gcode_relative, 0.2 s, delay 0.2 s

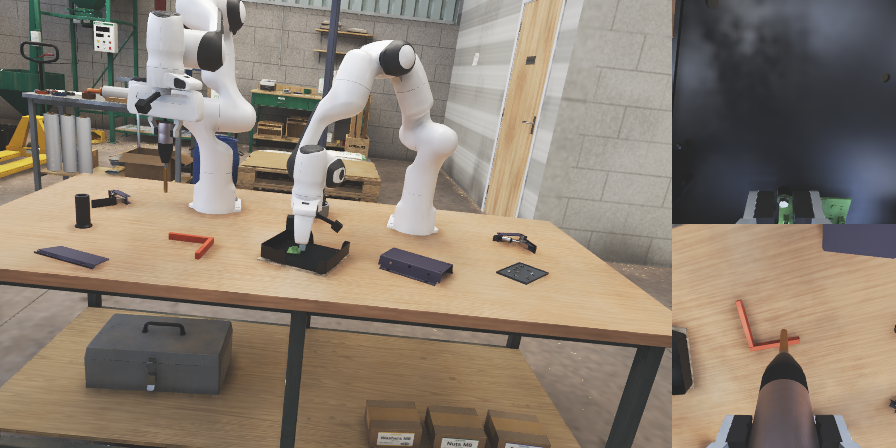R 499 -390 329, 0 0 -100, -24 -97 0, 37. L 421 -16 31, 0 0 -100, 100 0 0, 10. Camera 1781 46 527, -95 2 -30, -1 99 10

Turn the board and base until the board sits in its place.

T1 G91 G1 X0.0 Y0.0 Z0.0 A0.0 B0.0 C0.0 S27.1
